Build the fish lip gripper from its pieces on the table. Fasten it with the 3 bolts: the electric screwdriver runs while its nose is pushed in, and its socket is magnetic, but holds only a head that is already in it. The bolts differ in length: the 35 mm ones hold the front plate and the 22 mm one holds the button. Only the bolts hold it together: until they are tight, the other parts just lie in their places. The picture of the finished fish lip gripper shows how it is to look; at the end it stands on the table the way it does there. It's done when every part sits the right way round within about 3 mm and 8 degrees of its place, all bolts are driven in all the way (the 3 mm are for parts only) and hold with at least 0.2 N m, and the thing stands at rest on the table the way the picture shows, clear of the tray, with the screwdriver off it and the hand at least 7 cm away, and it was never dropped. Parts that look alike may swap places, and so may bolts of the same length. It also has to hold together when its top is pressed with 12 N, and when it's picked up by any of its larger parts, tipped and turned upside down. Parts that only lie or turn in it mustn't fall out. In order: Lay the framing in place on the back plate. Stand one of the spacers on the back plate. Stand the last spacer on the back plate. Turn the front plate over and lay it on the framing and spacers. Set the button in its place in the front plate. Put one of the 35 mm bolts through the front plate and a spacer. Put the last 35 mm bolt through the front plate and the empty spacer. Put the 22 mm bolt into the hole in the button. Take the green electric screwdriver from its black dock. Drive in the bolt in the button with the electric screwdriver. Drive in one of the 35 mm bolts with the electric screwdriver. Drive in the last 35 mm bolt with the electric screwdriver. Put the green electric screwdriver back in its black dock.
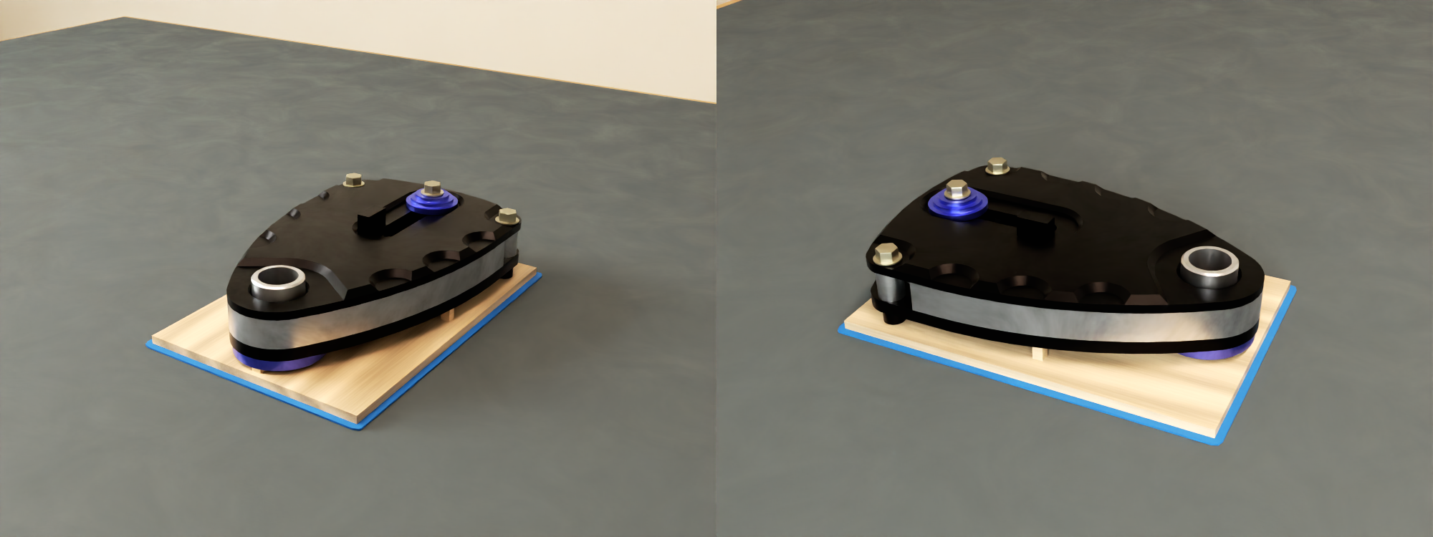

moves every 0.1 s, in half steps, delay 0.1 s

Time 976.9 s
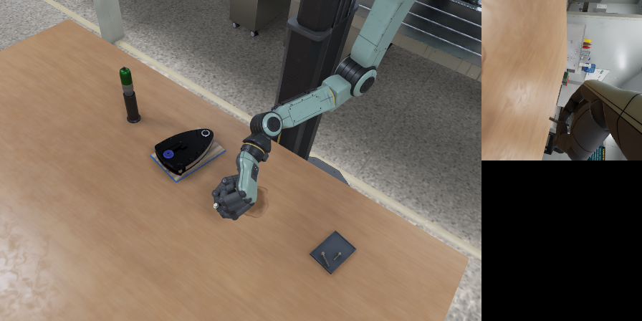C550 R501718387419547464537492407000t523546629i525563631m508554576r486552568e602680488

R500500500
R497500503 B500500495
R489500508500504500500 B500500484
R473500521500506500500 B500500471
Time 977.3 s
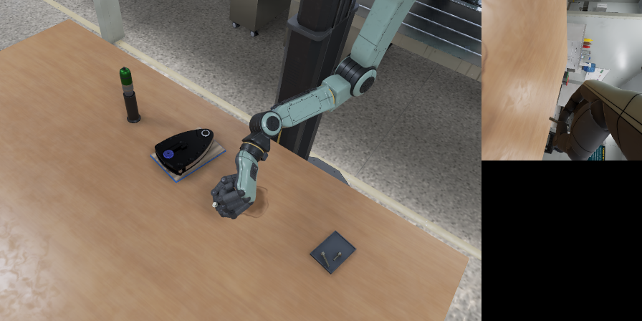C550 R498718390418547467534492406000t523546629i525563631m508554576r486552568e601680488

R464500532500508500500 B500500460
R463500536500510500500 B500500452
R469500534500510500500 B500500446
R476498529 B500500443
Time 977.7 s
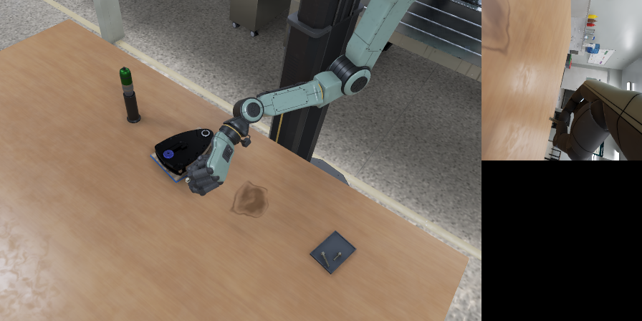C550 R475718414413547484513492401000t523546629i525563631m508554576r486552568e596680489

R486498520500504500500 B500500442
R494500508 B500500445
R503500497 B500500452
R510500485500498500500 B500500461
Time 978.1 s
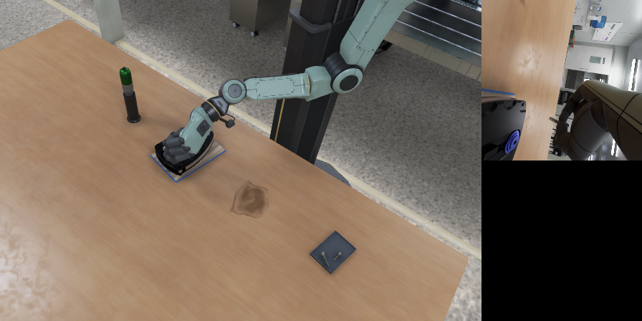C550 R459718439412547500495492400000t523546629i525563631m508554576r486552568e592680491

R516500470501494501500 B500500472
R522500459501492501500t500505498 B500500484
R524500454500490500500 B497500495
R523500455500490500500 B487500500
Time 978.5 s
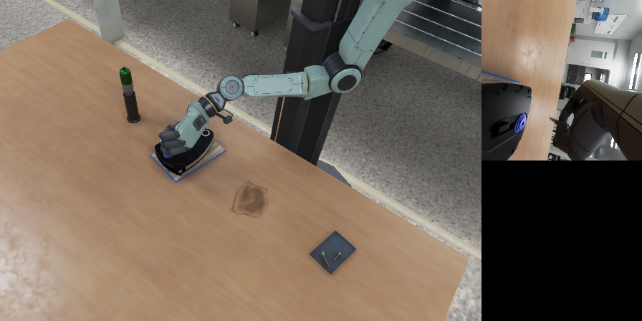C550 R459718439412547500495492400000t523546629i525563631m508554576r486552568e592680491

R516498468 B472500501
R507500487499496499500 B461500501
B457500501
R499500501 B459500501
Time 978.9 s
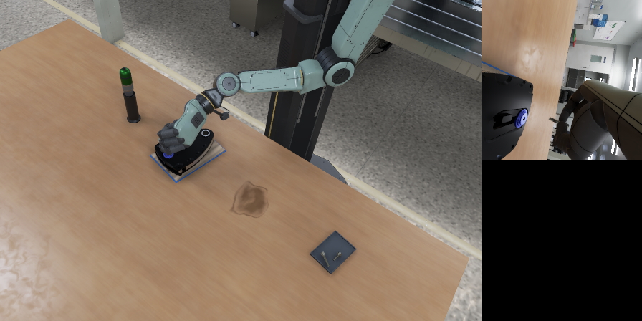C550 R454718448412547497499492400000t523546629i525563631m508554576r486552568e585680503

B467500500
R504500496 B481500500
hold
hold
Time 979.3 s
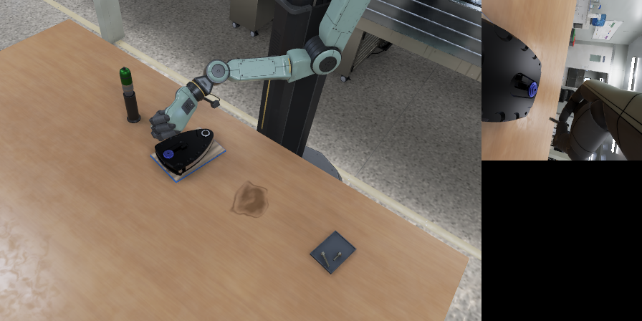C550 R449718456412548497499492400000t523546629i525563631m508554576r486552568e580680511

hold
hold
hold
hold
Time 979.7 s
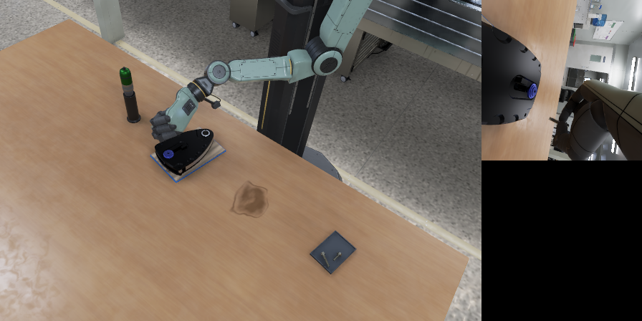C550 R449718455412547497499492400000t523546629i525563631m508554576r486552568e580680511

hold
hold
hold
hold
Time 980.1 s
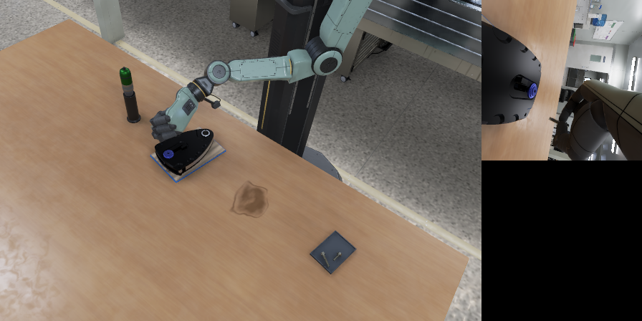C550 R449718455412547497499492400000t523546629i525563631m508554576r486552568e580680511

hold
R500498500
Re501516501
Re501528501
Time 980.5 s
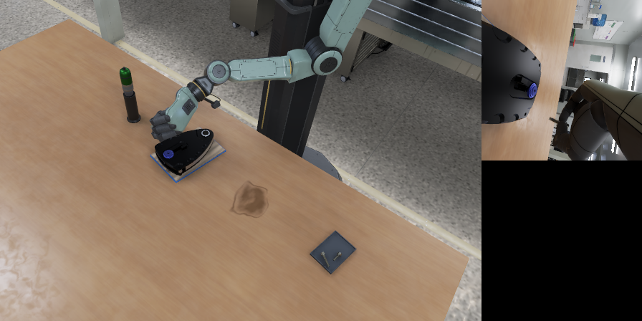C550 R449718455412547497499492400000t523546629i525563631m508554576r486552568e580681511

Re503534500
Re500534500
Re500536500
Re500538500
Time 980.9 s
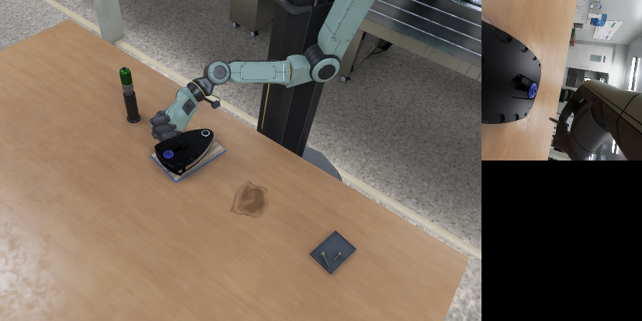C550 R449718455412547497499492400000t523546629i525563631m508554576r486552568e581689511

Re499538499
Re497534500
R500500500e497528500
Re497522500
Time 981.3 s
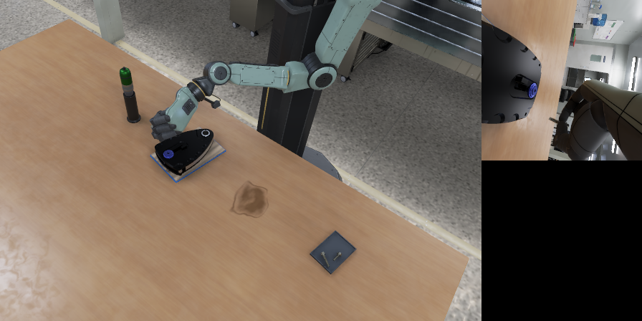C550 R449718455412547497499492400000t523546629i525563631m508554576r486552568e580696511

hold
hold
hold
hold
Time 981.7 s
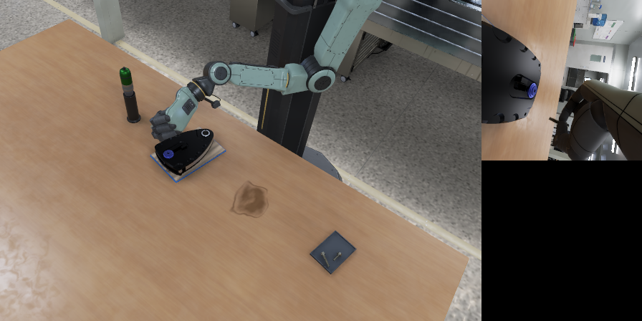C550 R449718455412547497499492400000t523546629i525563631m508554576r486552568e580698511

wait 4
R500504500
R499512501
R499524501
R497536503
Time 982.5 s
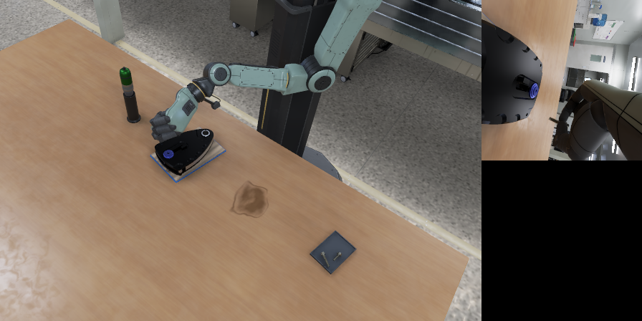C550 R449720455412547497499492400000t523546629i525563631m508554576r486552568e580698511

R500542503
R500538503
R501530501
R500518500
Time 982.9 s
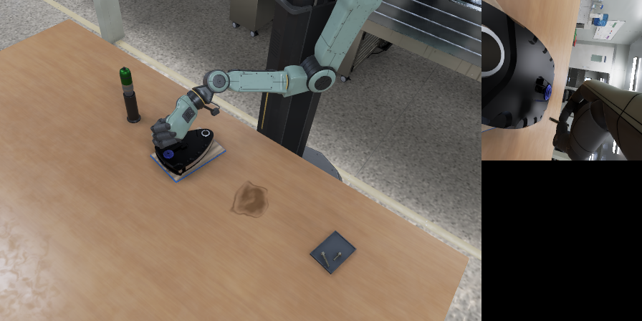C550 R449728456412547497499492400000t523546629i525563631m508554576r486552568e580698511

R500512500
hold
hold
hold
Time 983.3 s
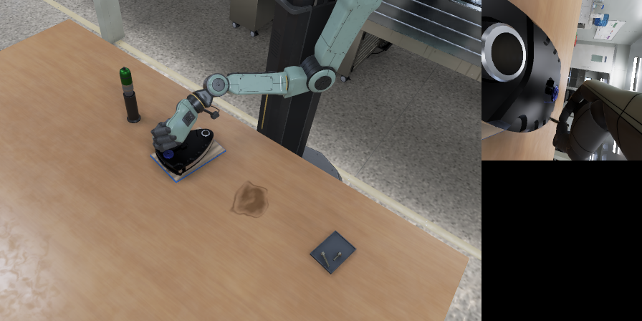C550 R449730456412547497499492400000t522546629i525563631m508554576r486552568e580698511

hold
hold
hold
hold
hold
hold
hold
hold
hold
hold
hold
Rt500504498
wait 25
Ri501494495
hold
hold
Rt500504499
hold
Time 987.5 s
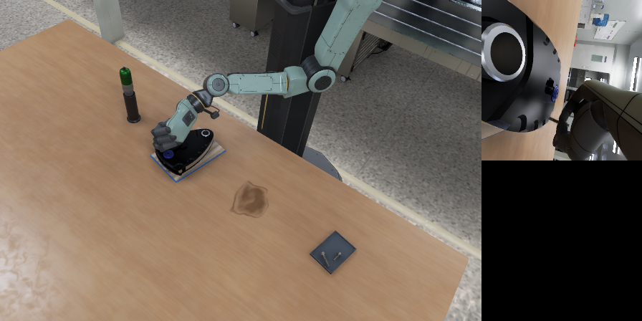C550 R449730456412547497499492400000t522546628i525563630m508554576r486552568e580698511

hold
hold
hold
hold
hold
hold
hold
hold
hold
hold
hold
hold
hold
hold
hold
hold
hold
hold
hold
hold
hold
hold
hold
hold
hold
hold
hold
hold
Ri501494496
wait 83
Rt500505498
hold
hold
hold
hold
hold
hold
hold
hold
hold
hold
hold
hold
hold
hold
hold
R500498500499498501500
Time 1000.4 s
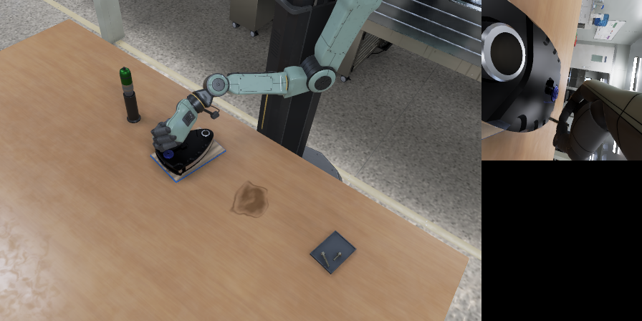C550 R449730456412547497499492400000t522546628i525563630m508554576r486552568e580698511

R500500500500494503500
R500500500499492504500
R500500500497488506500
R500500500497484506500
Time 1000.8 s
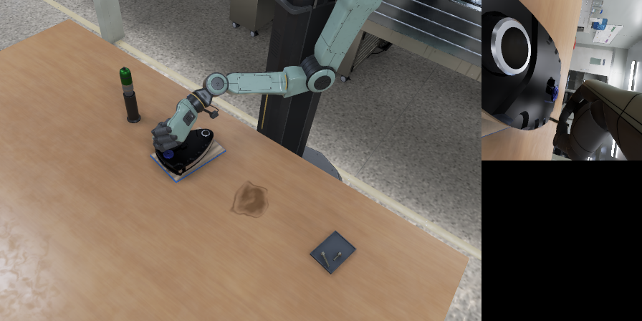C550 R449730455411545492504491401000t522546628i525563630m508554576r486552568e580698512

R499498499496482507500
R499500499496482507500
R497500500497484506500
R497500500497488506500
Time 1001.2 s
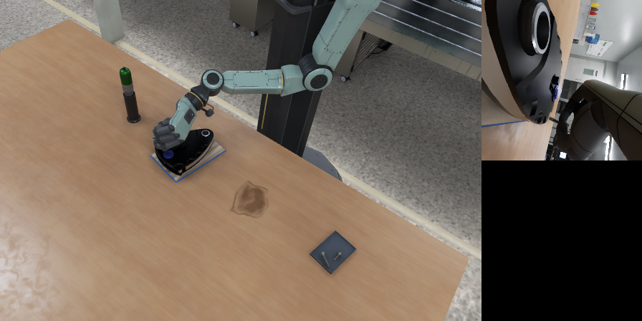C550 R449730454411540479518489402000t522546628i525563630m508554576r486552568e576697512

R499500501497490503500
R500500500499492501500
hold
hold
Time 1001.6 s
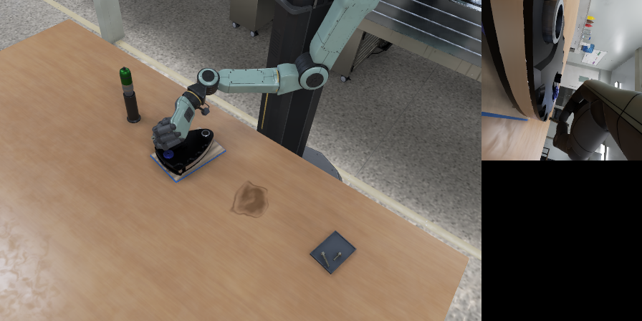C550 R449729454411537472525488404000t522546628i525563630m508554576r486552568e574697513

hold
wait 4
R500500500499500501500
hold
hold
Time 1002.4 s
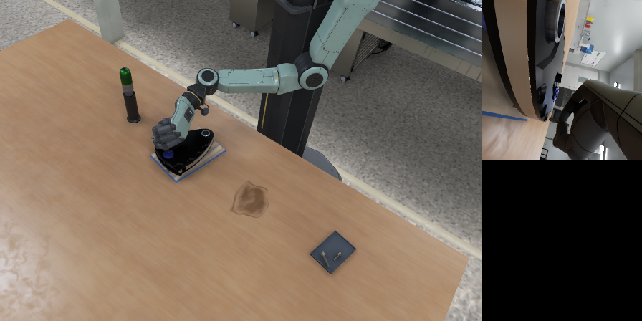C550 R449729454411537472525487404000t522546628i525563630m508554576r486552568e575697513

hold
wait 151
R501500501503498497500
R501500501507498493500
R500500500510496490500
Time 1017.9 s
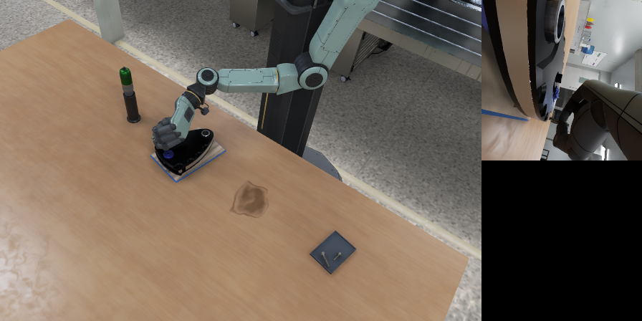C550 R449729454412539472525489404000t522546628i525563630m508554576r486552568e574696513

R503502500511496489500
R501502501509496489500
R500502500506498492500
R500502500503500497500
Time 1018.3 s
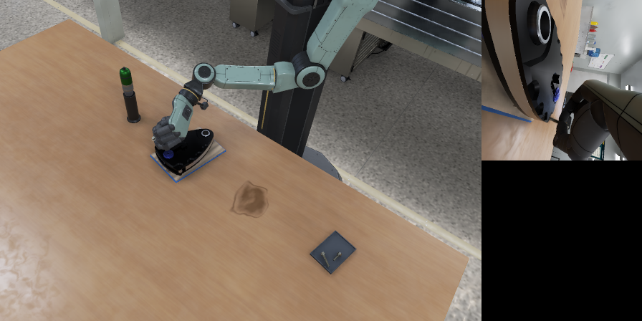C550 R449731454416548473527493404000t522546628i525563630m508554576r486552568e571696512

R500502500500500503500
R500502500497500508500
R500504500497500511500
R503504500497500514500
